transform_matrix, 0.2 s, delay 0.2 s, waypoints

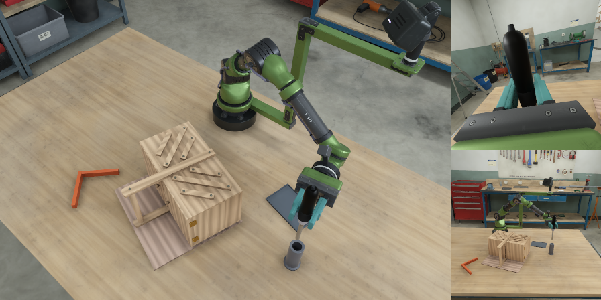R 385 490 1034, 99 15 1, 15 -99 0, 34. Camera 813 622 1745, -50 -41 -76, -63 77 0
matrix: -0.009 0.153 0.988 0.385 -0.003 -0.988 0.153 0.490 1.000 -0.001 0.009 1.034; gripper: 0.034

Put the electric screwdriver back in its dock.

matrix: -0.010 0.198 0.980 0.381 -0.006 -0.980 0.198 0.495 1.000 -0.004 0.011 1.012; gripper: 0.000
